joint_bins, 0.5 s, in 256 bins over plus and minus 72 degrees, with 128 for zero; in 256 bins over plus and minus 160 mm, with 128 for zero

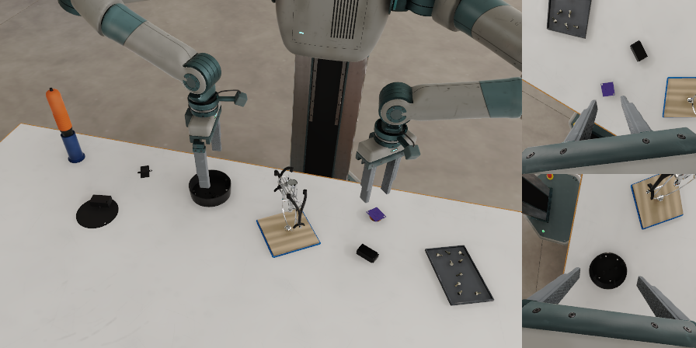R joints 102 45 -118 126 -94 69 162, 484 -219 865, 0 0 -100, 99 12 0, 128. L joints 87 45 -105 130 -103 78 129, 449 193 834, 0 0 -100, 67 -74 0, 53. Torso joints 679. Base. Camera 1274 125 1626, -71 -19 -68, -26 97 -1

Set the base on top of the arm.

126 129 128 128 126 128 137 255 128 128 128 128 128 128 129 102 128 128 128 128
